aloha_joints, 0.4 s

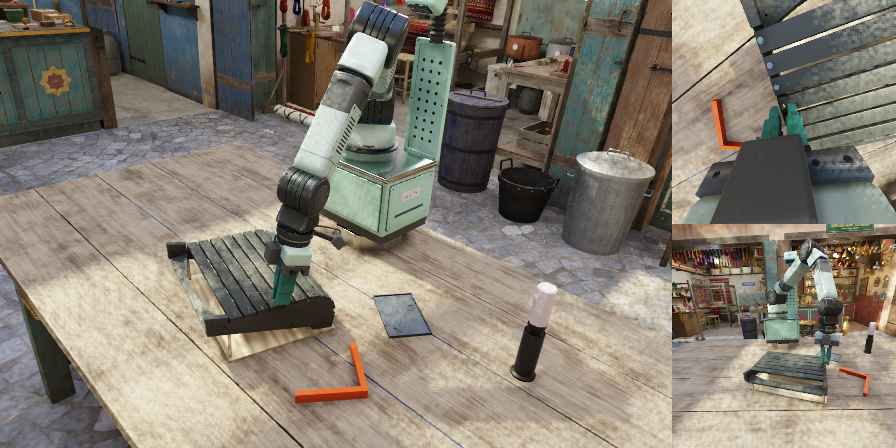R joints -44 51 -21 99 18 27 38, 482 198 119, 18 -7 -98, -38 -93 0, 12. Camera 998 838 713, -63 -62 -47, -71 70 5
[-0.769, 0.894, -0.373, 1.721, 0.311, 0.465, 0.660, 0.13]

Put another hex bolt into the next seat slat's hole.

[-0.777, 0.844, -0.366, 1.751, 0.289, 0.475, 0.629, 0.28]
